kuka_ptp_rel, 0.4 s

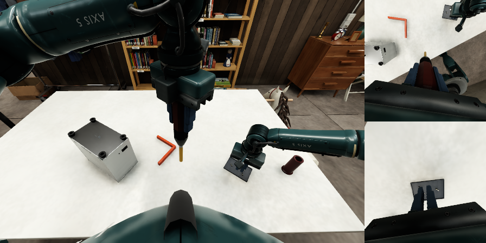R joints 75 52 -107 103 -107 64 88, 414 -251 73, 0 0 -100, 53 85 0, 9. L joints 106 16 -78 106 -70 101 51, 340 1 417, 0 0 -100, -68 -74 -1, 34. Torso joints 458. Base. Camera 112 -1 631, 73 -1 -69, -1 -100 0

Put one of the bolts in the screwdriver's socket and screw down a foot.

R: PTP_REL {A1 -1.62, A2 0.42, A3 2.33, A4 -1.76, A5 0.23, A6 0.63, A7 20.06}
R: GRIP(9.3)
L: GRIP(0.0)
